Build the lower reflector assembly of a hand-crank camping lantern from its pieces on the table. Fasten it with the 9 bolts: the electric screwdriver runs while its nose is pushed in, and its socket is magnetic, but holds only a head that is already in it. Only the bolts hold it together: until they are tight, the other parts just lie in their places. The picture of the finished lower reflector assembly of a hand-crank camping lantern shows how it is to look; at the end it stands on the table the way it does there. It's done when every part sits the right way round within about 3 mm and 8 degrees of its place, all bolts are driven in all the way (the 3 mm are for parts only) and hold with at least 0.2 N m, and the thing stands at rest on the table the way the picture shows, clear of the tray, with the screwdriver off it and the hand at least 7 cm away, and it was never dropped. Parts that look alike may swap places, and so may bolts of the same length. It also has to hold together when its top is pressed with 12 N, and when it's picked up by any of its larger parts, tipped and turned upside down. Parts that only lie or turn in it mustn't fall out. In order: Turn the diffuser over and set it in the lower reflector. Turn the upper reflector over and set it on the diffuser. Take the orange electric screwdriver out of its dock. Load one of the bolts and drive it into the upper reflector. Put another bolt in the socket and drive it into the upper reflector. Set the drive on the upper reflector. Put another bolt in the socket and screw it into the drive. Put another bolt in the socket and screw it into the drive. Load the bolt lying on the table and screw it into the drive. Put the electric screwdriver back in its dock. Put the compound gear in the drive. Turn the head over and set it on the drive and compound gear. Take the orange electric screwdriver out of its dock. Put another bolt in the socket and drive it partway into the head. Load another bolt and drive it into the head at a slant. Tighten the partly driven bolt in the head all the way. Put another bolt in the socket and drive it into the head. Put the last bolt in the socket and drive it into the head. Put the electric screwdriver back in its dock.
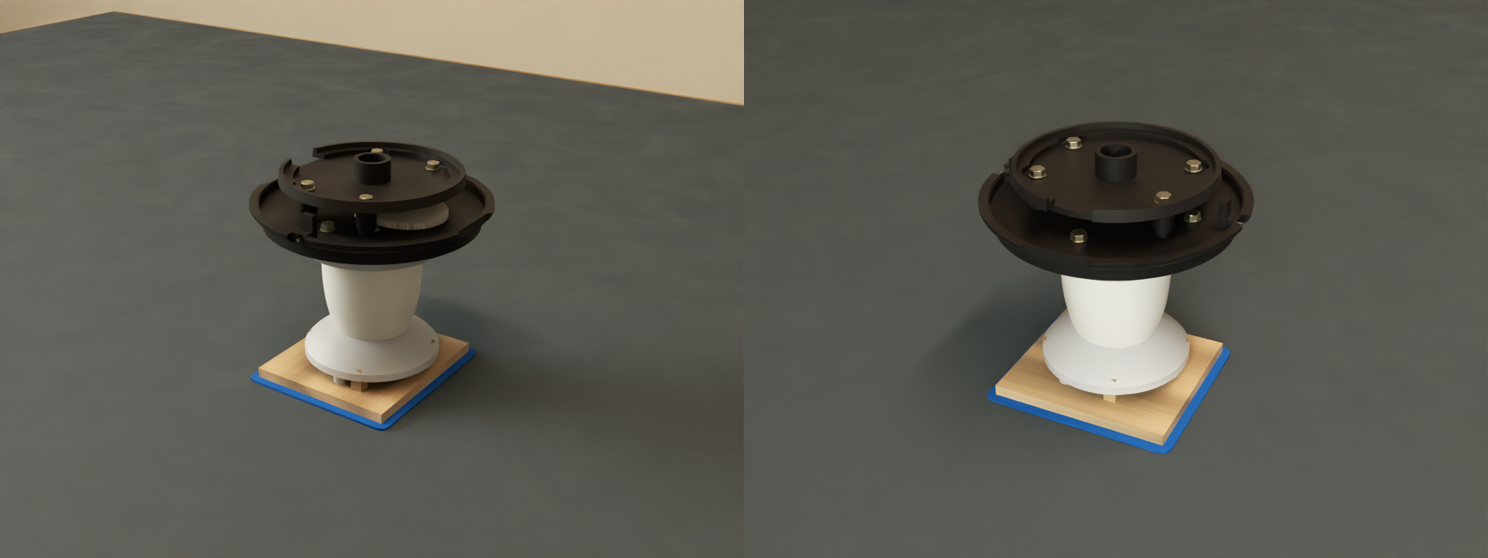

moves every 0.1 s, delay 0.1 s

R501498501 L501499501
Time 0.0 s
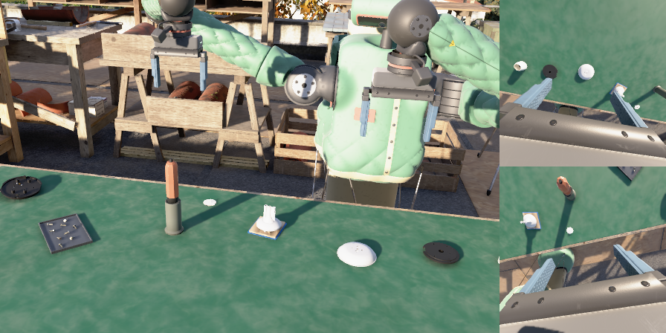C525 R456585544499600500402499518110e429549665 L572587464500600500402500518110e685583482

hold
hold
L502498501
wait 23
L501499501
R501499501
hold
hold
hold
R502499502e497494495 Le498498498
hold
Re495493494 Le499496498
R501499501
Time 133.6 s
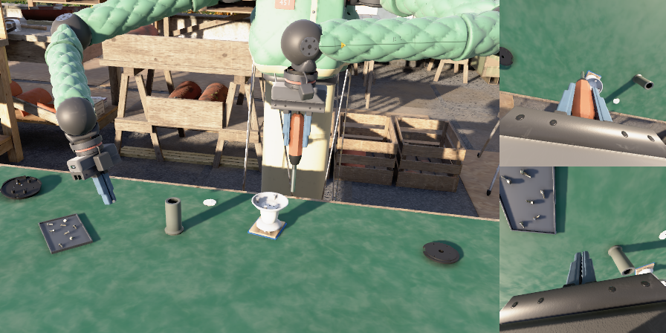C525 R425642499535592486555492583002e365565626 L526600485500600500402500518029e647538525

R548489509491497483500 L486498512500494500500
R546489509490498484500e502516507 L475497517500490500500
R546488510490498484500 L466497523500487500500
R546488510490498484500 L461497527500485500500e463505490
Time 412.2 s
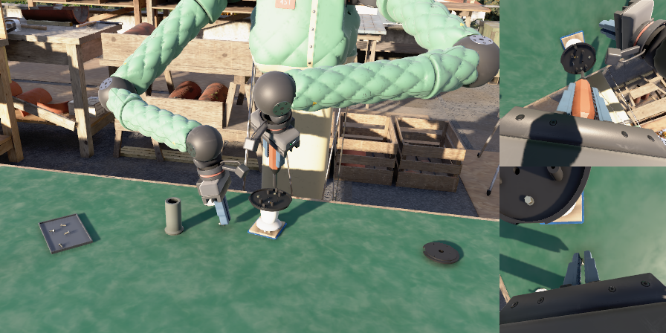C525 R487662509524597494481499402008e399609614 L516616501506587549435466568029e630556523

hold
hold
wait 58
R501499501500501501500
R501499501500503502500
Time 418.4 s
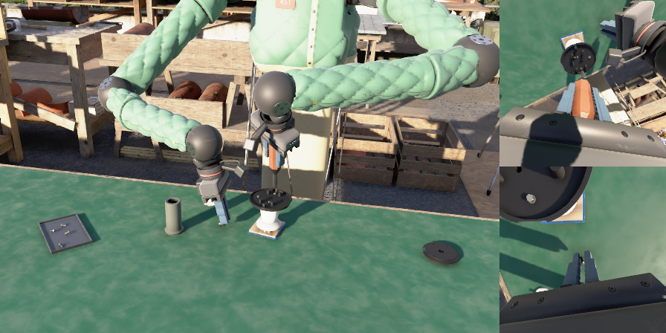C525 R487663509523597494481499402008e399609614 L516616501506587549435466568029e630556523

R501500501501506504500
R500500501502510505500
R500501501502512505500
R500502502501512506500
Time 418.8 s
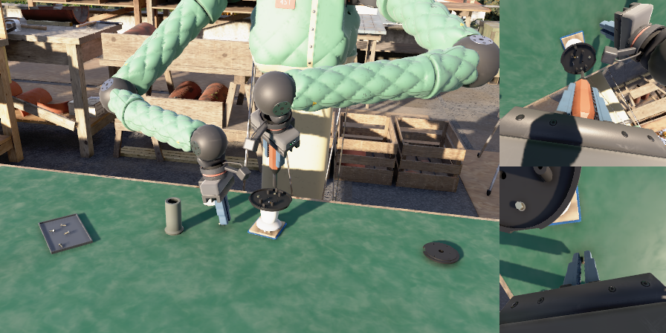C525 R487663510517598494468500405008e401610613 L516616501506587549435466568029e630556523

R500502502501509505500
R500503501501506503500
R501503501
R501503501500501501500
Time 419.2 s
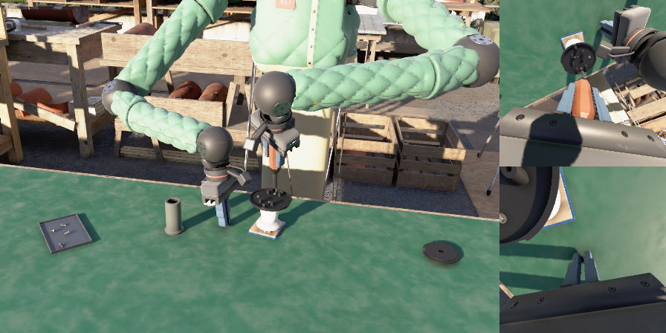C525 R487665510511599494458499409008e402612612 L516616501506587549435466568029e630556523

R500503500
R501502500
R501502501
R501498501
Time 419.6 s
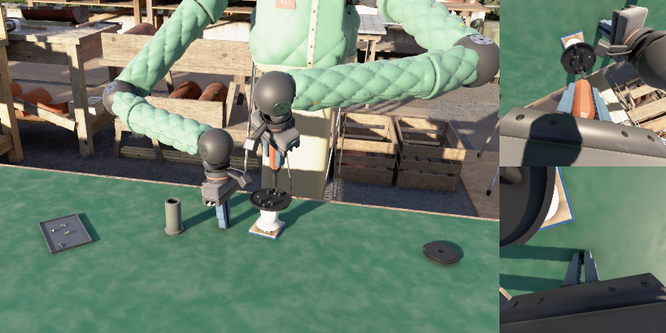C525 R487666510510599494458499409008e403612612 L516616501506587549435466568029e630556523

hold
hold
hold
hold
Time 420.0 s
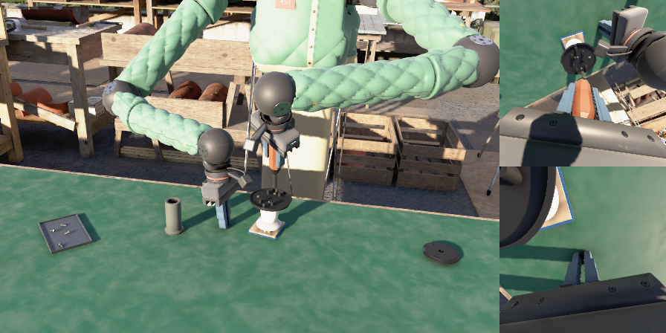C525 R487666510511599494458499409008e403612612 L516616501506587549435466568029e630556523

hold
R500499500500500500492
hold
hold
hold
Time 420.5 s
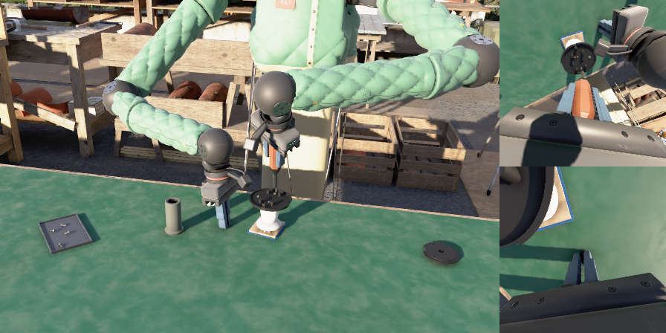C525 R487666510511599494458499409002e403612612 L516616501506587549435466568029e630556523

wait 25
R501498501
R501495501
R501491501
R501485501499498500500
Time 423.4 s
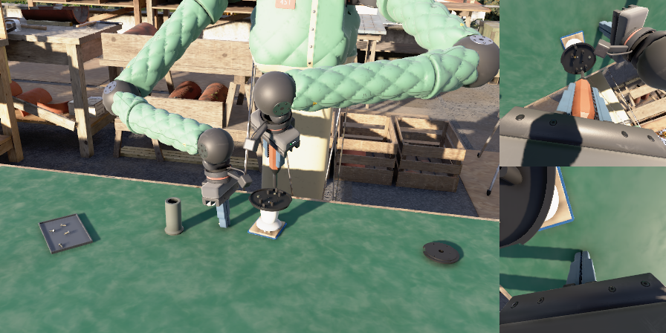C525 R487665510511599494458499409002e402611612 L516616501506587549435466568029e630556523

R501482501498496500500
R501483500496493500500
R500485500494490499500
R500489500492487499500
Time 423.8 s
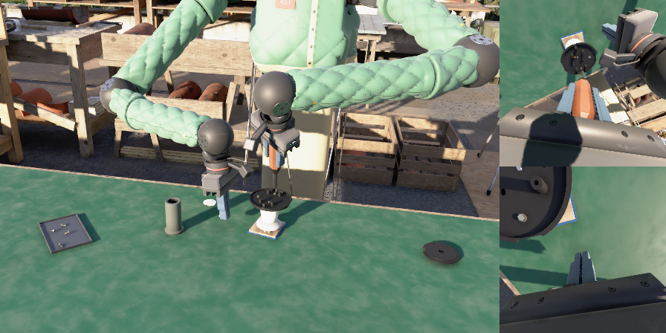C525 R487659510511599491465495406002e399609612 L516616501506587549435466568029e630556523

R500493500491486499500
R501495501491485499500
R501494501490484500500
R501494500490485500500
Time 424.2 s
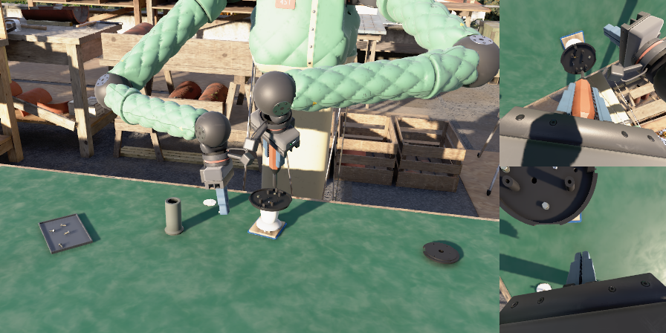C525 R487656509516597481486483402002e395606615 L516616501506587549435466568029e630556523

R501494500490485500500
R500495501490486501500
R501494501490486502500
R502493501490485502500
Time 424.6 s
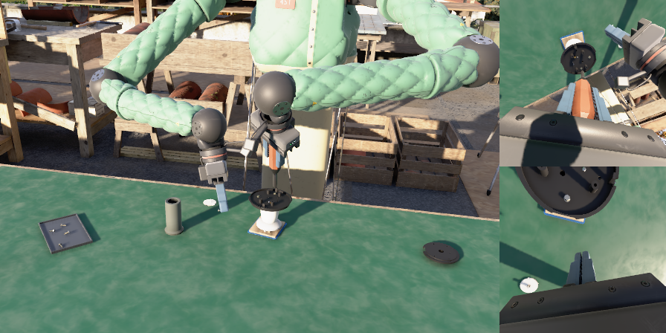C525 R487654509520593470508468406002e390604619 L516616501506587549435466568029e630556523

R501493501490485502500
R501494501489486503500
R501494500489487503500
R501494500489487503500
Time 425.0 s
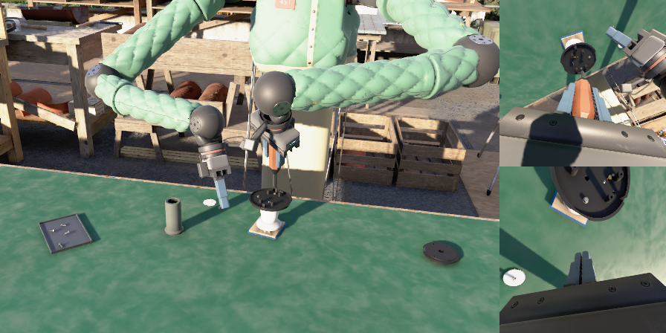C525 R487652509524589460530454416002e386601622 L516616501506587549435466568029e630556523

R501493501489487504500
R501493501489487505500
R500494501489487505500
R501494501488487505500 L499496502499498499500
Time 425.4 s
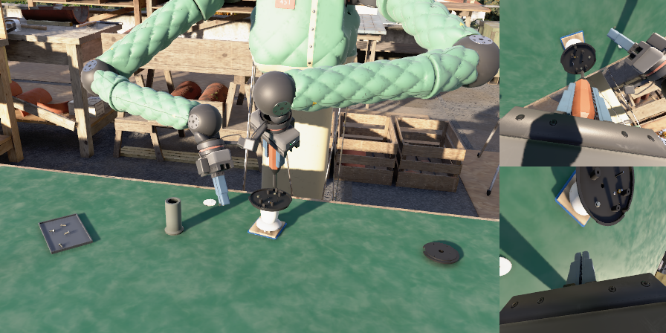C525 R487649509527583451549444433002e382598625 L516616501506587549435466568029e630556523

R501493501488487505500 L497495503497495498500
R500494501488488505500 L494493503495492497500
R500494501488488506500 L493491503494489495500
R501493501488488507500 L491489504493487494500
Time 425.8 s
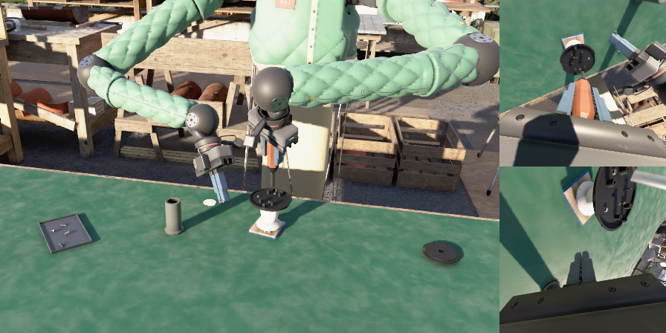C525 R487647509531576442565439454002e379595628 L514614502505589545428472563029e629554523

R501493501488489507500 L490489504493486495500
R501494501488489507500 L490489504493485495500
R501493501488489507500 L490489504492485495500
R501493501488490507500 L490489504492485496500
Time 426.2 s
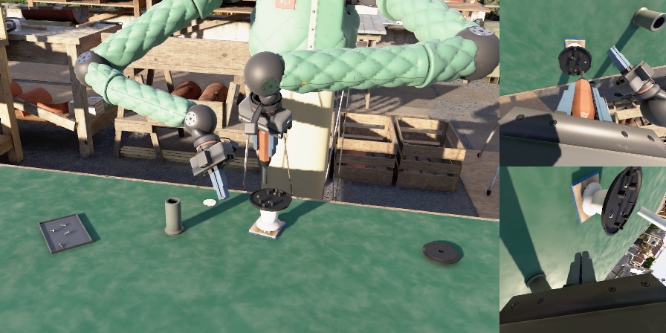C525 R487644509534568435577441478002e377593631 L509611503504593535414485548029e628550522

R501493502487490508500 L490489505492485496500e490490496
R501493502487491508500 L490490505493485496500
R501493501487491508500 L489490505493485497500
R501493501487491509500 L490490504493485498500
